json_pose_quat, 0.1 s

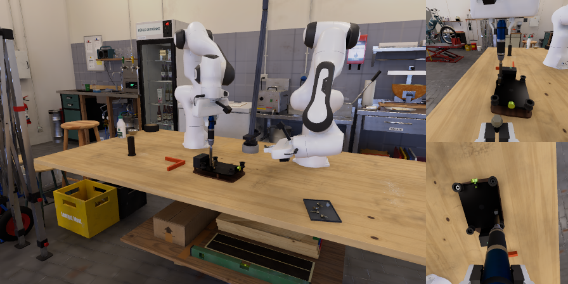R 472 -20 1013, 0 0 -100, 97 -24 0, 30. L 465 239 924, 8 -98 -19, -100 -8 0, 4. Camera 1516 540 1229, -86 -45 -25, -47 88 0
{"right": {"position": [0.472, -0.020, 1.013], "rotation": [0.000, -0.788, -0.616, 0.000], "gripper": 0.030}, "left": {"position": [0.465, 0.239, 0.924], "rotation": [0.428, 0.569, -0.523, 0.468], "gripper": 0.004}}

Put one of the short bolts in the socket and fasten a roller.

{"right": {"position": [0.472, -0.020, 1.017], "rotation": [0.002, -0.788, -0.616, 0.003], "gripper": 0.000}, "left": {"gripper": 0.000}}
